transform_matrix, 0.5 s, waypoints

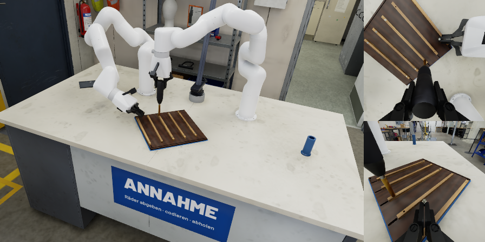R 414 -191 63, 0 91 -41, 100 0 0, 2. L 322 -116 210, 1 0 -100, 0 -100 0, 35. Camera 1533 415 805, -81 -26 -52, -35 93 7
right matrix: -0.003 1.000 0.003 0.414 0.414 -0.002 0.910 -0.191 0.910 0.004 -0.414 0.063; gripper: 0.002
left matrix: 1.000 -0.001 0.015 0.322 -0.001 -1.000 0.004 -0.116 0.015 -0.004 -1.000 0.210; gripper: 0.035

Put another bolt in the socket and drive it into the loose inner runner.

right gripper: 0.000
left matrix: 1.000 0.003 0.009 0.324 0.003 -1.000 0.010 -0.116 0.009 -0.010 -1.000 0.282; gripper: 0.000
